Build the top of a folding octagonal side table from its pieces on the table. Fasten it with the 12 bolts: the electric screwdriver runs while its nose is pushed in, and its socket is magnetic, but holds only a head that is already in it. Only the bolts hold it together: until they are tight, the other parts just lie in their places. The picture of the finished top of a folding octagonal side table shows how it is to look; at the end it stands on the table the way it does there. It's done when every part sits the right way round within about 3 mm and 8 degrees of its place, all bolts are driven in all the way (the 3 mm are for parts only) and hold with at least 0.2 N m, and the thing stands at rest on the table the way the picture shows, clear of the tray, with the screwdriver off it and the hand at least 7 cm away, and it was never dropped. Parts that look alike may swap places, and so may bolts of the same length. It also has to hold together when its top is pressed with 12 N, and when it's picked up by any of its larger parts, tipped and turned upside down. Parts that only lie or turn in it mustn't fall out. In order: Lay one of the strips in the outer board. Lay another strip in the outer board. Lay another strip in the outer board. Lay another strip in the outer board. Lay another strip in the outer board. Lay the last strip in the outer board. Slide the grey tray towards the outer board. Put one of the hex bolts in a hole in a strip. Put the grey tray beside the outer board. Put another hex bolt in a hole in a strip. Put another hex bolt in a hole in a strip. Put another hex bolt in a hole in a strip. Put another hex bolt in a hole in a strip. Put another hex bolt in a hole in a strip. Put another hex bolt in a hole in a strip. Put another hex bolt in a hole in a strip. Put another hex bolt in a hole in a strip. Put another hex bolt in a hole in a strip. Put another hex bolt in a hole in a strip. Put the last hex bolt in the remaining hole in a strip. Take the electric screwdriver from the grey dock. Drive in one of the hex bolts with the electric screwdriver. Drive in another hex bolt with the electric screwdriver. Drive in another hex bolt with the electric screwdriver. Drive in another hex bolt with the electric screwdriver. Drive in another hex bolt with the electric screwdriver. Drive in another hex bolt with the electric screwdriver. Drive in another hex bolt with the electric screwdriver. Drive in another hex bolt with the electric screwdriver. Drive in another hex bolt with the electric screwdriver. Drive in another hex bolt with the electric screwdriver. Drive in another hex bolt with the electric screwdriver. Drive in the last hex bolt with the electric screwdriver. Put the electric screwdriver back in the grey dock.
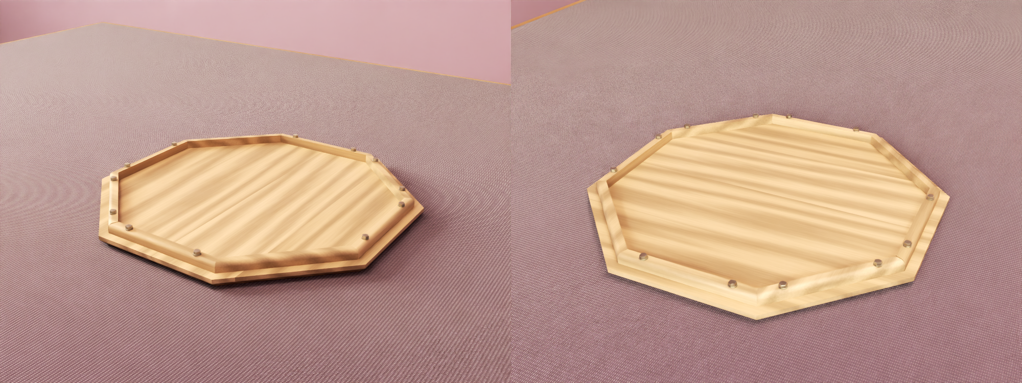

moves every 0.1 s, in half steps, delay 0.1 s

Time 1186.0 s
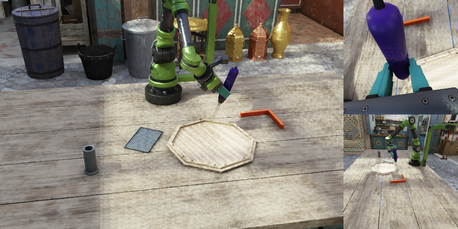C530 R552651565561569539536520409033e502562601

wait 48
R492498501
R487498504
R487500504
R488502504
hold
R498502500
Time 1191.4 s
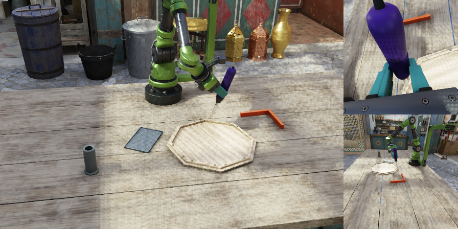C530 R549651566561569539536520409033e501562602

R500504498
hold
R498500500
R496500501
R496500501
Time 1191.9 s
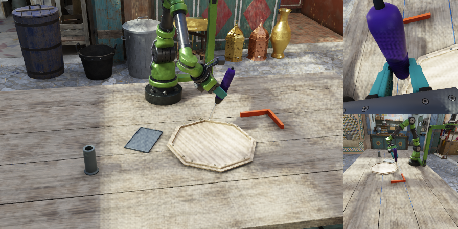C530 R549652566561569539536520409033e501562601

R494498501500500498500
R487494504498500488500
R479492506494500479500
R473492509494500475500
R471494509493500473500
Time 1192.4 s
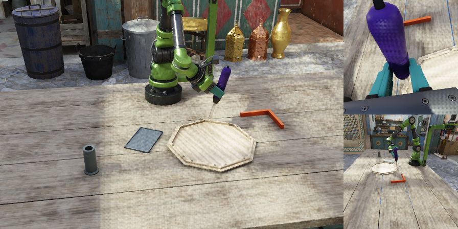C530 R546651567566565538538515409033e499562602

R471496509491500473500
R475498508492500477500
R485500505496500487500
hold
hold
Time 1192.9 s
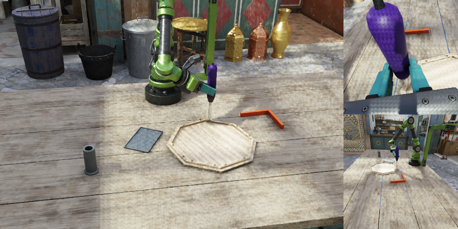C530 R539651569579552533539500408033e496562600

hold
hold
hold
R498500500
R500504500
R500506500
